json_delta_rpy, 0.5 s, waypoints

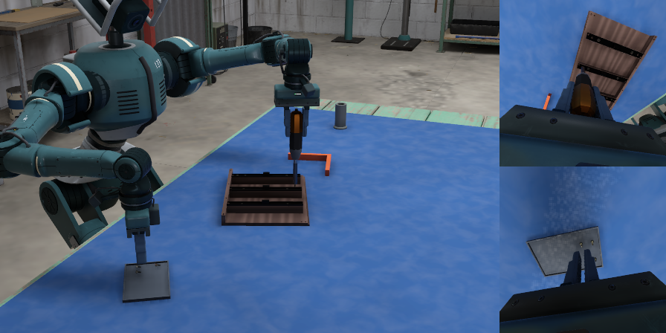R 499 -380 44, 0 1 -100, -74 67 1, 8. L 542 134 193, -1 0 -100, -75 -66 1, 32. Base. Camera 1478 -1224 747, -58 73 -37, 78 62 -1

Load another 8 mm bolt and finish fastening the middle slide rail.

{"right": {"position": {"x": 1.0, "y": 0.5, "z": -9.5}, "grip": 0.08}, "left": {"position": {"x": -0.5, "y": 0.9, "z": -2.0}, "rotation": {"roll": -0.7, "pitch": 0.2, "yaw": 0.4}, "grip": 0.00}, "base": {"forward": 0.1, "left": 0.1, "turn_left": 0.0}}
